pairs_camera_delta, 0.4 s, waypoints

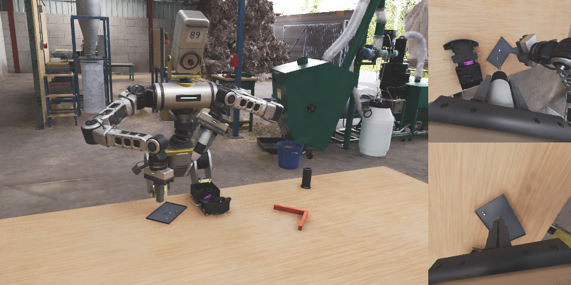R -199 205 1314, 1 96 29, -77 -18 61, 2. L -51 13 1355, -46 88 9, -88 -45 -14, 36. Base. Camera 643, 3 -96 -28

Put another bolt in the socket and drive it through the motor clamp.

R: position x=+7 y=-14 z=+7 rotation rx=+0.8 ry=-25.1 rz=-17.6 grip=-2 | L: position x=+0 y=-1 z=+0 rotation rx=+0.0 ry=+0.0 rz=+0.0 grip=-10 | base forward=+0 left=+0 turn_left=+0.0
